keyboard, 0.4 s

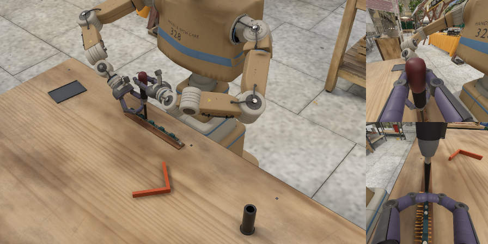R -186 1122 1307, 64 50 -58, -67 0 -74, 0, tips 0 -6 130, 0 5 130. L -155 955 1311, -48 14 86, 87 -1 49, 12, tips 0 -8 150, 0 -37 157. Base. Camera 1178, -1 67 74, 100 1 0

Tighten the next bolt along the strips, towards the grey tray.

L> a3 r1 w1 q8 x12
